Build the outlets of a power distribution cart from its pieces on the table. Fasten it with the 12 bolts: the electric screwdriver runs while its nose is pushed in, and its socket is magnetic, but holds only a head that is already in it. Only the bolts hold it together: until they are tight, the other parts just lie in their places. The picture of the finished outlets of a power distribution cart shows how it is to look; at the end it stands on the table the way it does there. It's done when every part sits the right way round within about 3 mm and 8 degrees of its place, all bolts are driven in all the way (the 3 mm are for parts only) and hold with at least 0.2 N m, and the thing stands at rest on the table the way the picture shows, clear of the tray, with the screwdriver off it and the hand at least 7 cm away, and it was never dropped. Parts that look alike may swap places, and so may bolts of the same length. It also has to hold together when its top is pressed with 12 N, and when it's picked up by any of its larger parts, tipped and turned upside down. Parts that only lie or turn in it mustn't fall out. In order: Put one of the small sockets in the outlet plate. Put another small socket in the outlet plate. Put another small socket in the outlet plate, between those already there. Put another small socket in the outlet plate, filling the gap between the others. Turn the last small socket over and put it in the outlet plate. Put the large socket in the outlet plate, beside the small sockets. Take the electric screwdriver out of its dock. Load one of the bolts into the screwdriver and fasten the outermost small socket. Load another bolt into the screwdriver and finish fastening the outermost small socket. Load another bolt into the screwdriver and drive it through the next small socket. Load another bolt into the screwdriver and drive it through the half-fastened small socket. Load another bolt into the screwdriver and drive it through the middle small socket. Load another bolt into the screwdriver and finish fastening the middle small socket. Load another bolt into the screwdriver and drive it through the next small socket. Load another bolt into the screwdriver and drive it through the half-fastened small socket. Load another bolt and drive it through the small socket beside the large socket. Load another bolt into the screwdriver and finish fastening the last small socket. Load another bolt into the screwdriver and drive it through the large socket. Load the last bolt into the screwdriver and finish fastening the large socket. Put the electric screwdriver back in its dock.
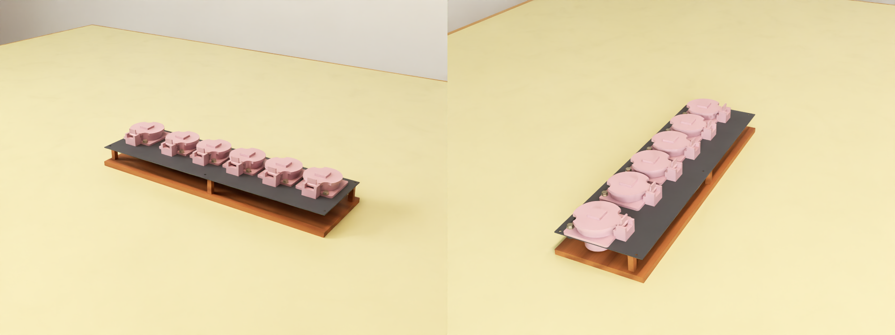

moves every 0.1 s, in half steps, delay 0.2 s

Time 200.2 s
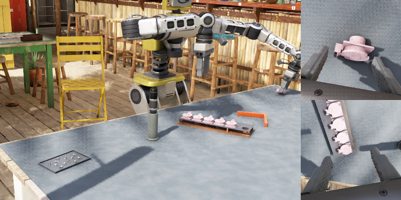C516 R555588642500600500454500411064e483544639 L690642787475595518558500582074e646561809

hold
L500500500500500500460
L500500500500500500460
L500500500500500500460
L500500500500500500490
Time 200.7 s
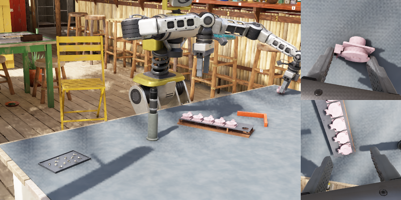C516 R555588641500600500454500411064e483544639 L690643787475595518558500582055e646562809

L500500500500500500490
L500500500500500500490
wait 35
L500498500
L500494500
L500486500
L499472498500498500500
L494456495499496498500
L487440485501490494500
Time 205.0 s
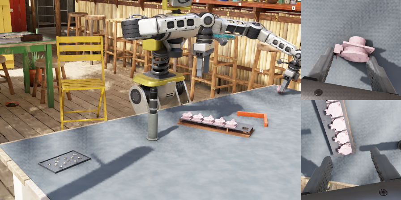C516 R555589641500600500454500411064e483544639 L690640787475595518557500582055e646561809

L478432476501482492500
L470428465499476488500
L464424459499472488500
L460422457498470487500
L459422456498468487500
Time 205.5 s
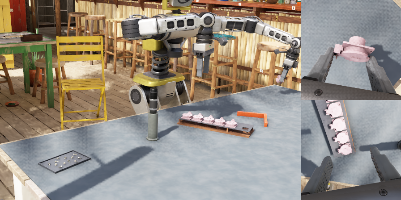C516 R555589641500600500454500411064e483544639 L684623781480597514544496590055e643554819

L460422457498466487500
L462422456496466488500e494480512
Re500504500 L462422456496468488500
L462424456496468488500e499482498
L462424456495468489500
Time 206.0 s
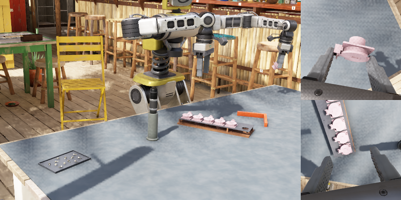C516 R555588641500600500454500411064e483544639 L673602769490599507515494599055e640549826

L464424457494470492500
L470438465495474493500
L478454472495480493500
L486472483498488497500
L494484492499494498500
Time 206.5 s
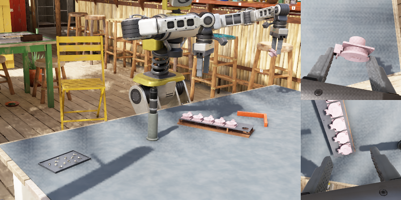C516 R555589641500600500454500411064e483544639 L664583759499600501487499599055e640545824

hold
hold
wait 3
B495500500
B483500500
B468500500
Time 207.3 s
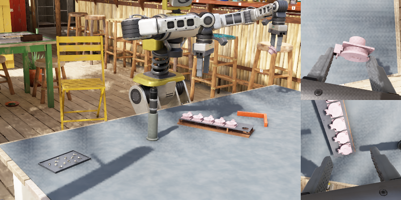C516 R555588641500600500454500411064e483544639 L663580757500600500483500599055e641544823

B455500500
B447500500
B442500500
B442500500
B446500500
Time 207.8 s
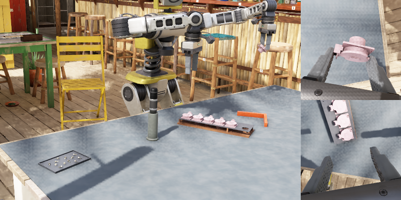C516 R542589654500600500454500411064e470544652 L650580770500600500483500599055e628544836

B455500500
B467500499
B482500499
L502502496
R499502496 L503502493 B501500495
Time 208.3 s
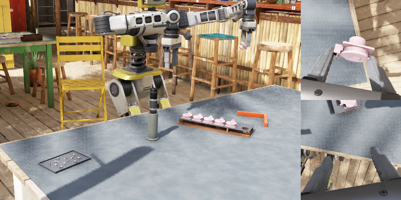C516 R523588674501600499454500411064e451544671 L631580789500600500483500599055e609544855

R492502496500502500500 L501502487500502500500 B502500488
R480500497500504500500 L498498480500504500500 B501500481
R475500496500506500500 L498498472500506500500 B500500474
R477500495500506500500 L498500470500506500500e507486478 B499500468
R475500496500506500500 L496500471500506500500 B499500462
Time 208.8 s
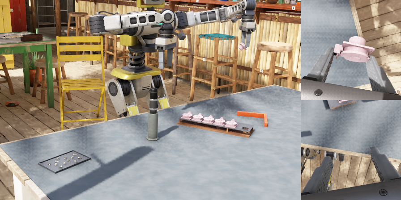C516 R516588673500600499450500413064e445544673 L630580783500600500488500599055e611543850

R473500497500506500500 L496498473499506498500 B499500456
R476500497500506500500 L494500475500506500500 B500500450
R477500499500506500500 L494500475500506500500 B500500444
R478500501500506500500 L493500476 B500500439
R478500501500504500500 L492500479500504500500 B500500435
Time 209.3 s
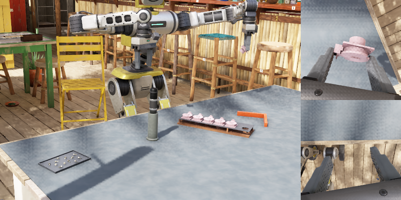C516 R491589671500600499433500426064e421545685 L625580755500600500509500600055e619540825

R480498502500504500500 L492500481500504500500 B500500431
R483500504501504502500 L493500483500504500500 B500500428
R486500505501504502500 L490498485499504498500 B500500424
R488500504500504500500 L491498487499504498500 B500500421
R488500504 L492500489500504500500 B500500419
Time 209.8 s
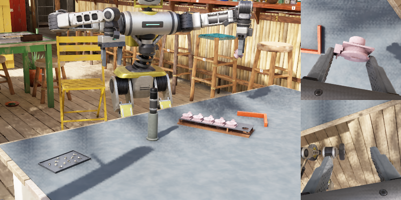C516 R455588677500600499414500448064e392546710 L608580718500600500537500593055e622539787

R489500505500502500500 L491500491 B500500417
R493500505 L494500495 B500500416
R495500503500502500500 L495500496 B500500416
R497500502 L498500497498502501500 B500500416
B500500416
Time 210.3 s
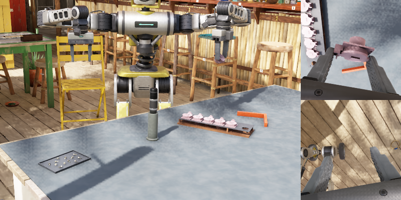C516 R419589696500600500402500479064e371547748 L577580684500600500566500575055e613539745

L500500500500500500500 B500500417
R502500499 L501500502 B500500418
R502500496 L504500502 B500500420
R504500495500498500500 L508498504500498500500 B500500423
R505500494 L511498505 B500500427
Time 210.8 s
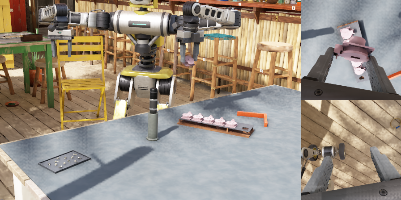C516 R392589724500600499401500511064e363547789 L539580663500600500586500551055e592539710

R506500491500496500500 L512500504500498500500 B500500431
R506500488 L514500502500496500500 B500500434
R507500485500496500500 L517500503 B500500438
R506500484 L518500502498496501500 B500500444
R506500484500496500500 L520500501498496501500 B500500449
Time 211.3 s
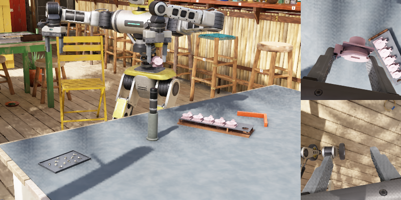C516 R378589752500600499407500536064e366546822 L505580656500600500596500527055e568539688

R506500481500494500500 L522500499500496500500 B500500455
R505500479 L524498500502494499500 B500500460
R505500479500496500500 L524500500500494500500 B500500467
R505500479500494500500 L526500499500494500500 B500500473
R505500477500494500500 L528500498500494500500 B500500480
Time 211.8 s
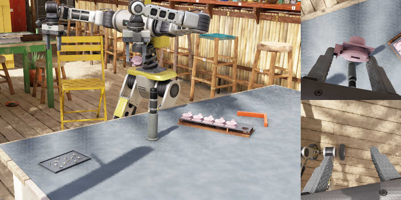C516 R374589769500600499413500549064e372546840 L485580656500600500599500513055e552541677

R506500474500494500500 L528500498500494500500 B500500486
R506500474500494500500 L529500499500494500500 B500500493
R505498477500494500500 L529500499500494500500 B503500498
R505498479500494500500 L526500499 B512500500
R503500483 L516500498502498499500 B524500500
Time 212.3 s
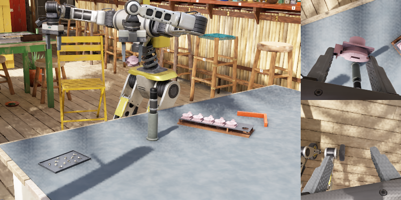C516 R373589771500600499414500550064e374545842 L483580656500600500599500512055e550542675

R499504488 L507502495502498499500 B535500500
L500502497 B545500501
B553500501
B560500500
B564500500
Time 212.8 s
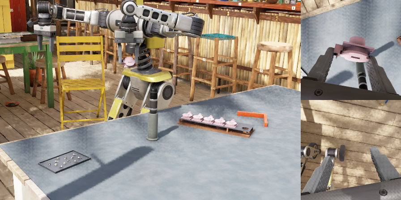C516 R364588757500600499412500548064e363545829 L477580646500600500599500515055e543543667

B565500500
B564500500
B562500500
B557500501
B550500501
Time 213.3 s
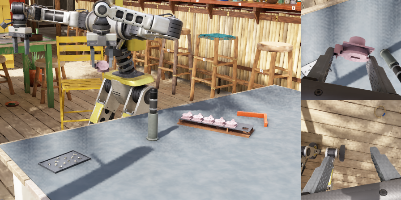C516 R339589733500600499412500548064e338545805 L452580623500600500599500515055e518543643

B542500500
R501498502 B532500500
B520500500
B508500501
R503498500500498500500 L504498502 B502500504
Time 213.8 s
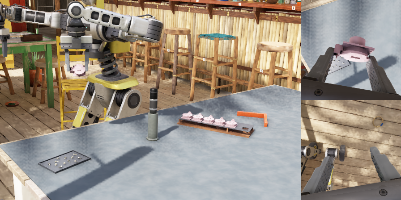C516 R320589715500600500412500548064e319545787 L433580605500600500599500515055e500543626

R503498493 L511498502498498501500 B503500511
R504500482500496500500 L519500499500496500500 B506500519
R506502474501494502500 L528502498500494500500 B509500528
R509500471501492502500 L534500500500492500500 B512500536
R511500470500492500500e499490471 L536500502500492500500 B515501543
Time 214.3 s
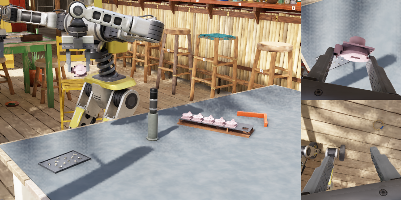C516 R319588708500600500410500543064e315545779 L437580603500600500598500519055e503544626

R511500470500494500500 L534500503502492499500 B517501550
R510500473500494500500 L532500504502494499500 B518501557
R513500476500494500500 L529500506500494500500 B520501564
R512500479500494500500 L526500509500494500500 B522501569
R512500482500494500500 L523500508500494500500 B523501573
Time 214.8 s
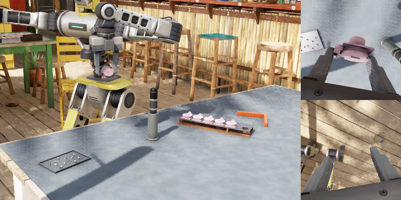C516 R325589675500600500402500521064e306543744 L465580600500600500591500542055e522546638

R511500485 L520500508500496500500 B524502576
R511500487497496500500 L516500508500496500500 B525502579
R510500490 L513500508 B526502581
R505500494500498500500 L509500506 B526502582
R505500497 L506500505500498500500 B526502582
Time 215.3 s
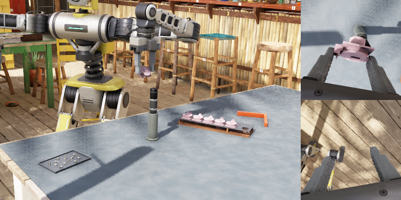C516 R343589632500600500401500488064e305543692 L500580607500600500572500569055e542548660

R504500499500498500500 B526502582
L500500500 B525502580
R497500502500500500500 L498500497 B524502577
R492500503500502500500 L495500493500502500500 B523502574
R491500504 L493500490 B522501570
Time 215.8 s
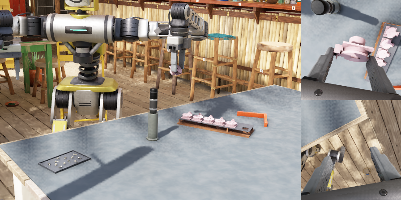C516 R374589597500600500410500457064e318543642 L530580622500600500547500589055e553549686

R488500504500504500500 L492500489500504500500 B521501565
R483500504 L490500485500504500500 B519501560
R481500504500504500500 L492500481500504500500 B517501554
R479498505500506500500 L492498479500506500500 B515501547
R475498506500508500500 L489498474500506500500 B512500539
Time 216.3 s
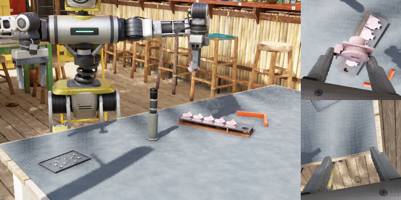C516 R402589576500600500422500437064e338544607 L548580637500600500525500597055e556548706

R473500504500506500500 L486500470500506500500 B510500531
R471500504500506500500 L486500470500508500500 B507500523
R471500504500508500500 L488500469500508500500 B505500514
R469500505500508500500 L488500466500508500500 B502500506
R468500503499508498500 L487498468500506500500
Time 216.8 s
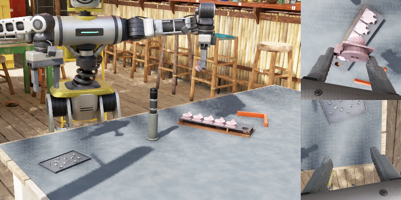C516 R415588569500600500427500431064e347544592 L555580642500600500517500599055e557545711

R475500503 L490498475499506498500
R485500503500502500500 L494500485
L497500492500502500500
R497500500
hold
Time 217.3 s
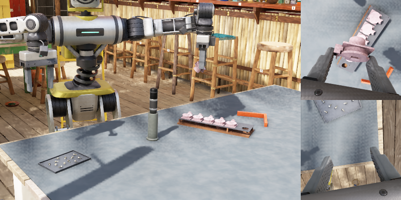C516 R409588569501600500424500435064e342545594 L553580635500600500522500598055e557544705

L500500500
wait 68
L501502502
L503506505502496499500
L508514514504490495500
L516528530510482490500
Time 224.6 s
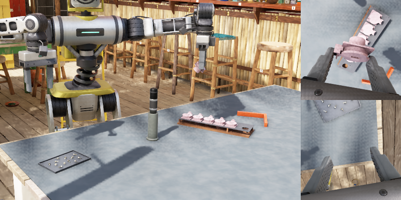C516 R409588569500600500424500435064e342545594 L553580635500600500522500598055e557544705

L525544546514474485500
L533556557515466480500
L536564565517462476500
L539564568518460473500
L540564570516460471500
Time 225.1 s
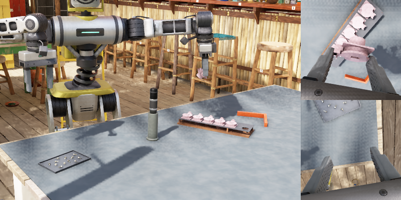C516 R409588569500600500424500435064e342545594 L558589645510599510501490599055e557547710

L540564570514460468500
L538566571511462467500
L535564571510464466500
L534562569509464464500
L535562566508464463500
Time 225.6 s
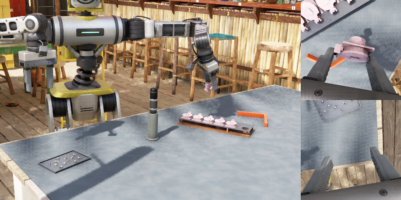C516 R409588569500600500424500435064e342545594 L569607663530590531461482590055e556551718

L537564562506468464500
L532562556504474468500
L523556543503480473500
L515546528503488483500
L509536516501494492500
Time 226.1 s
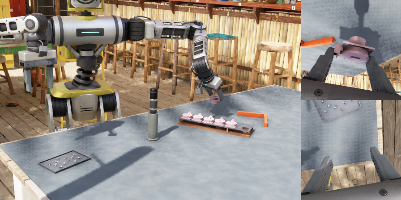C516 R409588569500600500424500435064e342545594 L579624681545575548431495573055e555554720

L503522508
L500510500
hold
hold
L500500500
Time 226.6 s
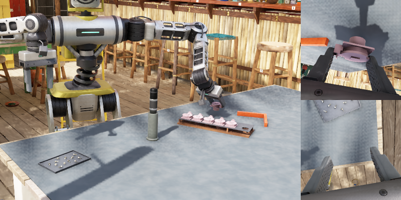C516 R409588569500600500424500435064e342545594 L581633685548571552427501568055e556555718

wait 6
L500502500
L500506500497500500500
L500508500
L501508502498500501500
L500510500
L498510501
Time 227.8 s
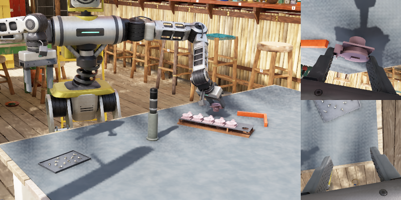C516 R409588569500600500424500435064e342545594 L581634685548571551427501568055e556556718

L498510501498500501500
L500510500
L500510500
L500510500498500501500
L500510500
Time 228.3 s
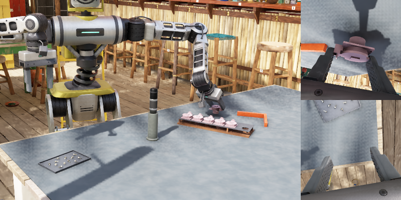C516 R409588569500600500424500435064e342545594 L581637685548572550427501568055e556556717

L500508503
L500506500
L500506500
L499508498
L500508500
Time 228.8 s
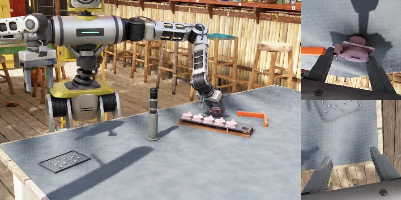C516 R409588569500600500424500435064e342545594 L581639685547573549427501568055e556556716

L502506499
L500506500
hold
L500500500
hold
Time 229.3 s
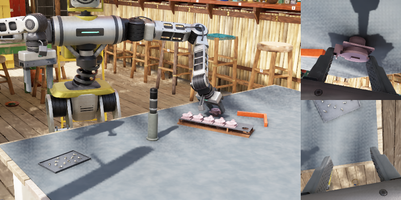C516 R409588569501600500424500435064e342545594 L581640685547573550427501568055e556557715

hold
hold
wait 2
L500502500500500500516
hold
hold
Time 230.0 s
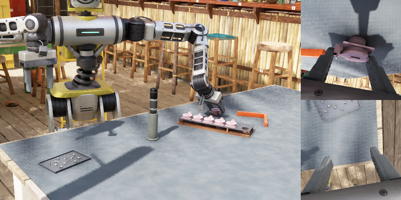C516 R409588569500600500424500435064e342545594 L581640685547573549427501568055e556557716

hold
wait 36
L500500500500500503500
L500500500496500505500
L502502499490500510500
L499504498482500516500
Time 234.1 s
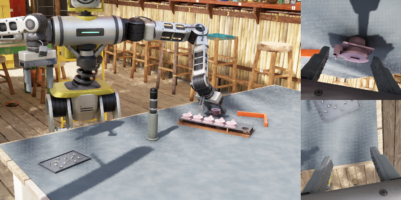C516 R409588569500600500424500435064e342545594 L581640685547573549427501568071e556557716

L497504500478500521500
L499504498476500525500
L499504498474500526500
L499502498473500524500
L499502498473500524500
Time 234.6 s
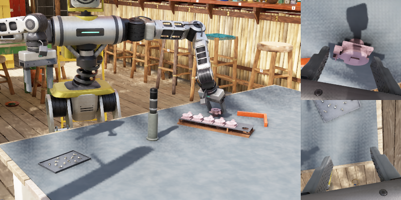C516 R409588569500600500424500435064e342545594 L581641685534587537427500568071e554554724

L498502497473500524500
L498502497473500524500
L496500498473500524500
L496500498473500524500
L498500497474500526500
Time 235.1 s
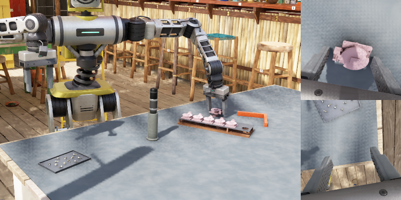C516 R409588569500600500424500435064e342545594 L580642684512598513427500568071e549551734

L499498498474500526500
L498496497473502524500
L498498497475502523500
L498498497476500522500e498512504
L498498497482500516500
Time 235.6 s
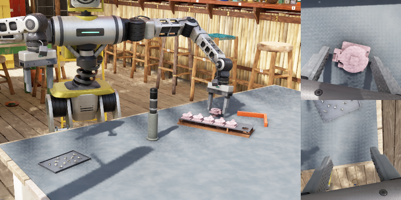C516 R409588569500600500424500435064e342545594 L579642684489599489427499568071e547551739

L498498501490500510500
L500498500496500505500
hold
hold
L500502500500500500460
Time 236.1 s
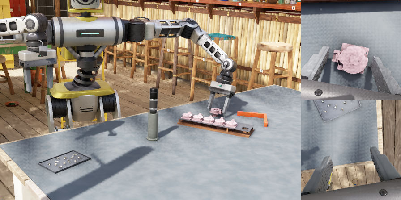C516 R409588569501600500424500435064e342546594 L579641683476594475427499569071e547553739

L500502500500500500460
L500500500500500500460
L500500500500500500490
L498500501500500500490
L500500500500500500490
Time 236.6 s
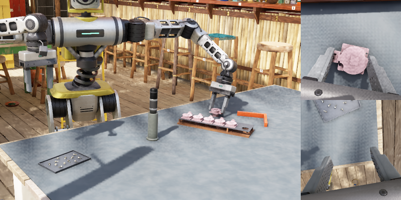C516 R409588569500600500424500435064e342546594 L579641683476594475427499569055e547553739

L500500500
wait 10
L500498500
L500494500
L500486500
L502474499499504498500
L502466496497510495500
L503464490494522492500
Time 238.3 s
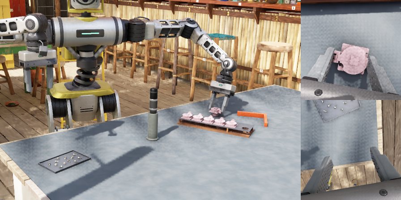C516 R409588569500600500424500435064e342546594 L579640683476594475427499569055e547553739

L506468484494534487500
L508476477490546483500
L509482474489552478500
L510484473489554478500
L511484475489556478500
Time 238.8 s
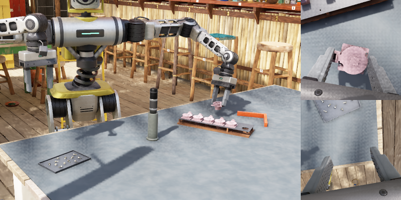C516 R409588569500600500424500435064e342546594 L580632680479595476447510584055e546552741

L511486475492556479500
L511488475492554479500e506508491
L511490475492556479500
L510492473494556477500
L509496474495556479500
